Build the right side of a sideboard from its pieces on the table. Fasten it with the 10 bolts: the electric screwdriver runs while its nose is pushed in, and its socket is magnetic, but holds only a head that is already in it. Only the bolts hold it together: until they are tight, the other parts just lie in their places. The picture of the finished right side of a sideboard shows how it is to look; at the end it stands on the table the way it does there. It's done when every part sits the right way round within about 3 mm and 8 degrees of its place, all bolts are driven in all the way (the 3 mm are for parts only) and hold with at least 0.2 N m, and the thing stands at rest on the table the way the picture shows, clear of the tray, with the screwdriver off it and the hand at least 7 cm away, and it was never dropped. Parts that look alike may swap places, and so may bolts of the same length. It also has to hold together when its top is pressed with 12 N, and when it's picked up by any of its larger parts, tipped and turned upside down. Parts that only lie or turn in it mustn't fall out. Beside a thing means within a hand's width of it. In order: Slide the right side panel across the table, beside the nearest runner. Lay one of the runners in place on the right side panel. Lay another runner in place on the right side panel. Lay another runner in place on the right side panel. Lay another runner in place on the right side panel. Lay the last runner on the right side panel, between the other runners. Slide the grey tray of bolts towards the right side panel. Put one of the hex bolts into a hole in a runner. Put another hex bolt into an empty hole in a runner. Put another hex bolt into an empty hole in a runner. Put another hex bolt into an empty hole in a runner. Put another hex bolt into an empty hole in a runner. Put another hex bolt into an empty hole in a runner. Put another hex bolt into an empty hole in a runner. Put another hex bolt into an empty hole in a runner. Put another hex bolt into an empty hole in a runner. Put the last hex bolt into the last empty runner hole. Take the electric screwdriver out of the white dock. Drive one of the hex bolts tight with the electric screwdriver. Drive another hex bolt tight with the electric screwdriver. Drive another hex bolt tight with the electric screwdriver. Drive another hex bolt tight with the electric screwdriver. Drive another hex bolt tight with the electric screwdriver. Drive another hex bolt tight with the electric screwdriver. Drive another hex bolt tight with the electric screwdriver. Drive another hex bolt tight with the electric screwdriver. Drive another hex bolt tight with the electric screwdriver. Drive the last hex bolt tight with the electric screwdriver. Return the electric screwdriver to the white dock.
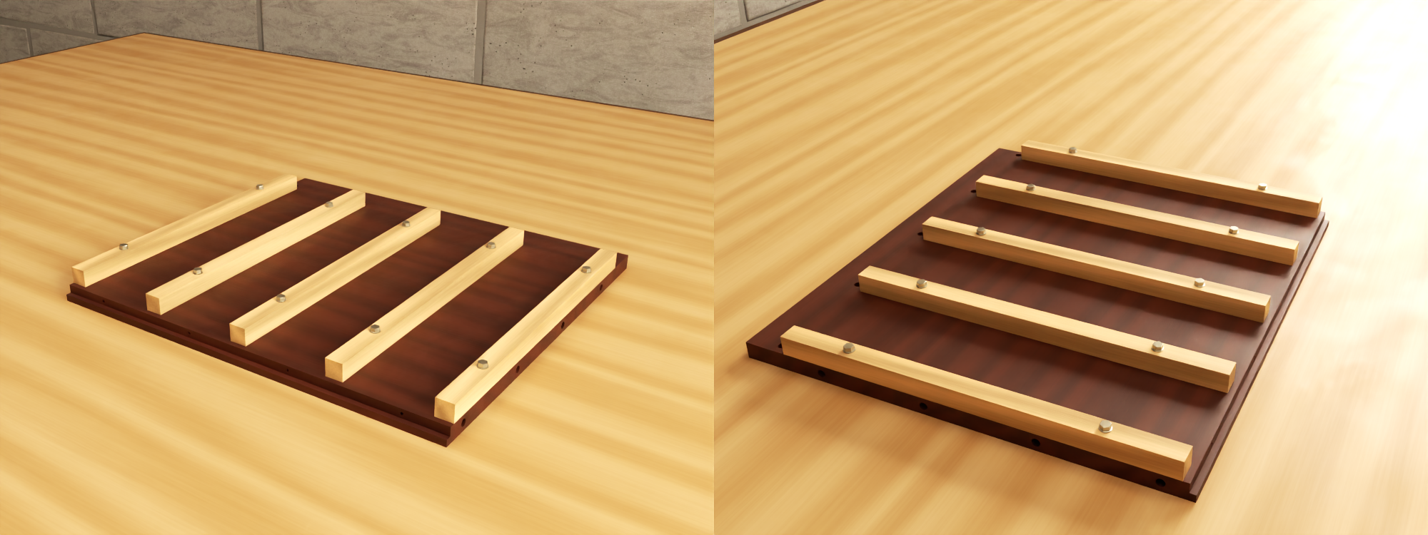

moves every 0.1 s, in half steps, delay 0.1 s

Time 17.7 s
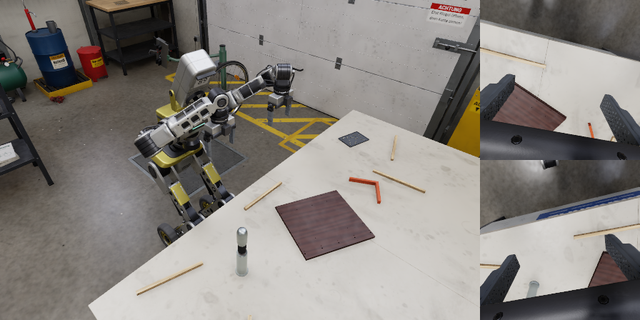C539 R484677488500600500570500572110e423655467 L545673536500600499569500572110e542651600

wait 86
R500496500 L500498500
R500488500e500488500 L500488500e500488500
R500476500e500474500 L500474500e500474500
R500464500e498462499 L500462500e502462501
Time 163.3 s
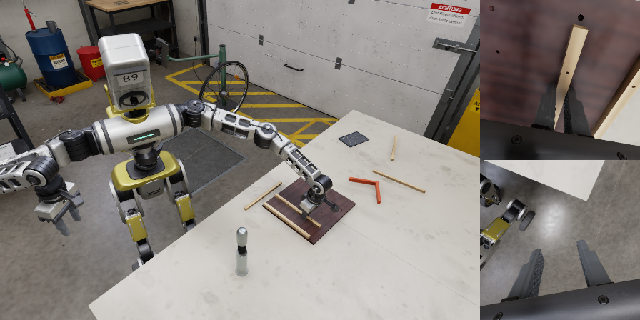C539 R379677393500600501481500402044e313647405 L571747462487598514427500432011e528669500

L499512502
L500514500
hold
hold
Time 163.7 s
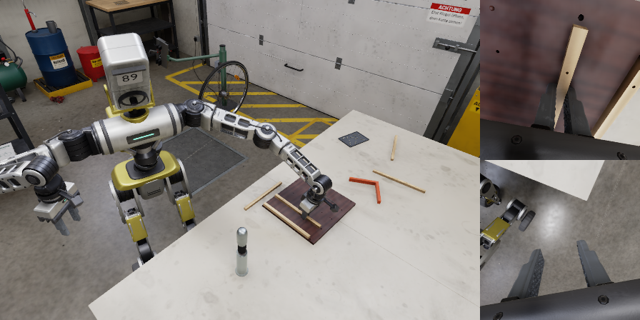C539 R379677393500600500481500402044e313647405 L571747462487598514427500432011e528670500

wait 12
L500508500
L500498500
L499494502
hold
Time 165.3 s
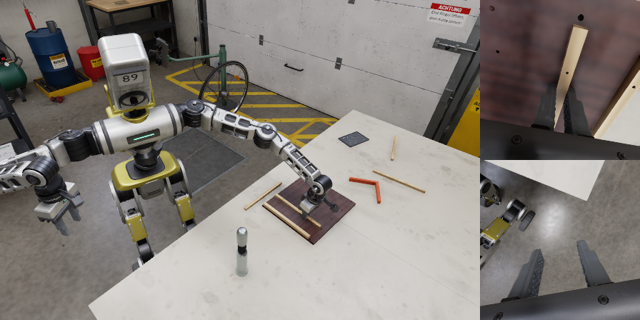C539 R379677393500600501481500402044e313647405 L571747462487598514427500432011e528669500

hold
L501500498
hold
hold
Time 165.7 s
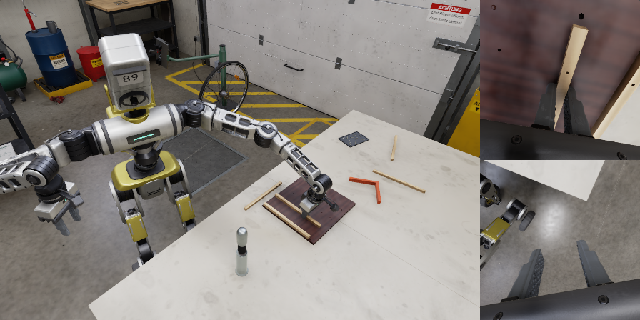C539 R379677393500600501481500402044e313647405 L571746462487598514427500432011e528669501

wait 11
L500500500500498500500
hold
L500502500
L500506500
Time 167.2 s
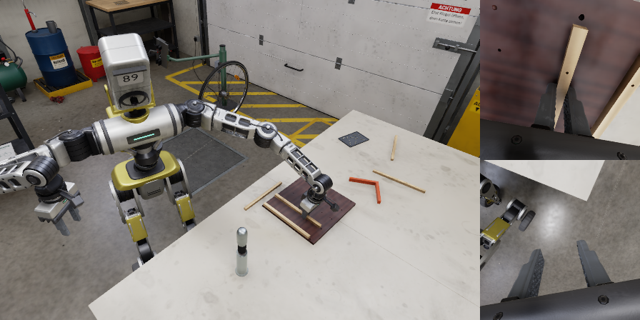C539 R379677393500600501481500402044e313647405 L571746462487598514427500431011e528669501

L500510500
L499510502
L501512503
L501514503
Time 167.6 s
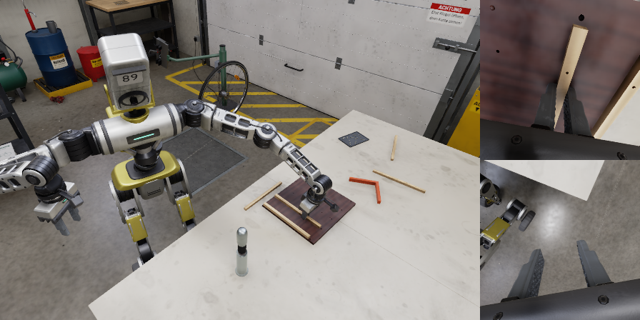C539 R379677393500600500481500402044e313647405 L571747462487598513427500432011e528670500

hold
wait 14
L501510503
L501504503502500501519
L501502503
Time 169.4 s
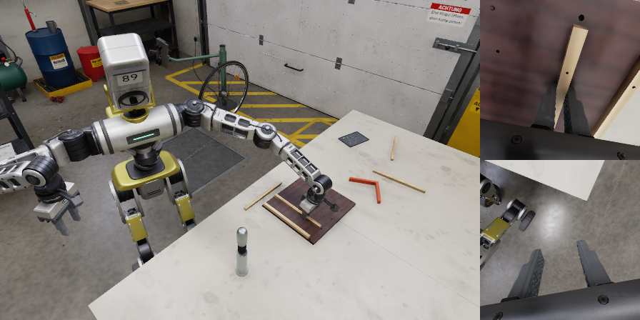C539 R379677393500600500481500402044e313647405 L571747462487598513427500432011e528670500

hold
hold
hold
hold
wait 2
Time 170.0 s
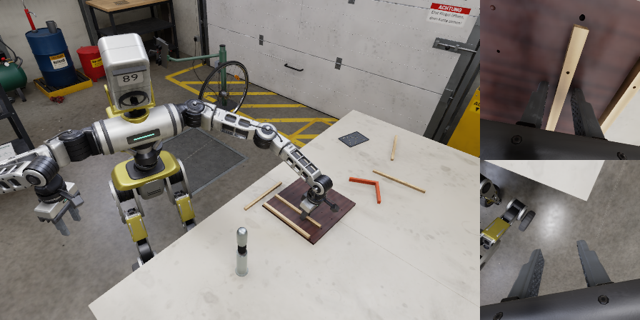C539 R379677393500600501481500402044e313647405 L571747462487598514427500432030e528670500

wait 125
L500500500
L500490500
L500474500
L498450499
L493428496
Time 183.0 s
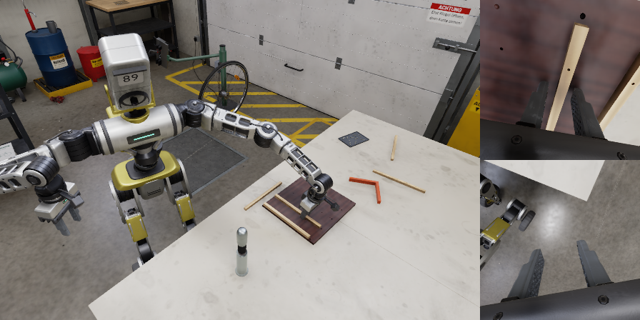C539 R379677393500600501481500402044e313647405 L571744462487598514427500432030e528668501

L484418492498506499500
L469418489496514499500
L456420487494518501500
L448422485496520502500
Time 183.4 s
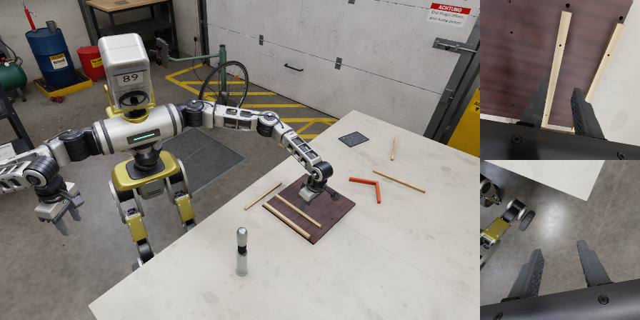C539 R379677393500600501481500402044e313647405 L567727460488598513424499435030e531660509

L444424482497520501500
L444426482496520499500
L443428484494520501500
L442428486496520502500
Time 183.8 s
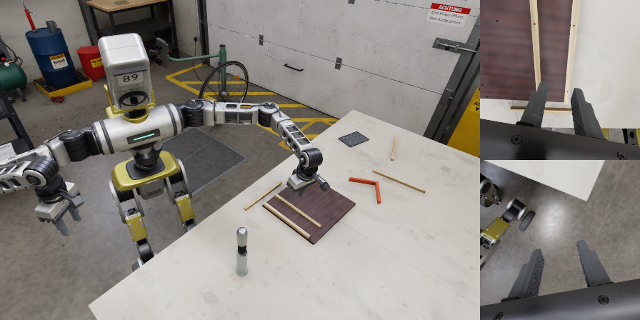C539 R379677393500600501481500402044e313647405 L554708456491599511414498449030e531653517

L441428485497522501500e499474504
L436434481496522499500
L432438479496522499500
L429442480497522501500
